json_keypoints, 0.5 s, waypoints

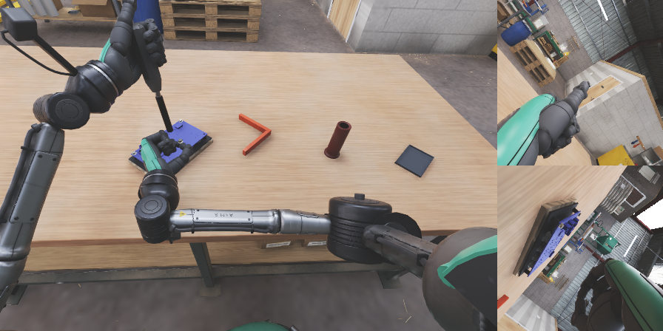R 552 -19 139, 70 -72 -6, 71 70 -11, 0, tips 18 40 105, 19 54 107, 6 45 63, -10 43 56, -22 42 51. L 598 -44 356, 12 -98 16, -99 -12 -2, 0, tips 67 -95 80, 22 -39 74, 5 -34 69, -11 -32 67, -29 -43 74. Base. Head -18 42. Camera 140 -26 517, 61 -23 -76, -31 -95 4
{"right": {"points": [468.2, 67.1, 146.4, 544.7, -25.7, 140.0, 558.9, -11.7, 137.8], "thumb": [17.6, 40.1, 105.4], "index": [19.1, 54.2, 106.9], "middle": [6.3, 44.8, 62.8], "ring": [-10.5, 43.3, 55.6], "little": [-22.0, 42.1, 51.3]}, "left": {"points": [583.9, 74.0, 337.0, 587.8, -44.9, 355.7, 607.7, -42.5, 356.1], "thumb": [66.7, -94.5, 79.8], "index": [21.5, -38.9, 73.7], "middle": [4.6, -33.6, 68.9], "ring": [-10.9, -32.0, 67.4], "little": [-28.7, -42.9, 73.6]}, "base": [0.0, 0.0, 0.000], "head": [-0.316, 0.732]}

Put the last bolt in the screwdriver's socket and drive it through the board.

{"right": {"points": [469.8, 76.8, 144.0, 547.4, -15.2, 140.2, 561.3, -1.1, 137.3], "thumb": [19.2, 52.1, 98.9], "index": [21.9, 41.1, 97.0], "middle": [6.3, 44.9, 63.4], "ring": [-10.7, 43.7, 55.3], "little": [-21.5, 41.6, 51.9]}, "left": {"points": [577.3, 64.1, 337.7, 580.9, -54.8, 356.2, 600.9, -52.5, 356.5], "thumb": [64.8, -95.2, 79.9], "index": [21.6, -38.8, 70.5], "middle": [4.7, -35.2, 64.5], "ring": [-11.1, -34.6, 63.9], "little": [-28.7, -42.7, 72.3]}, "base": [0.4, 0.1, 0.000], "head": [-0.319, 0.732]}
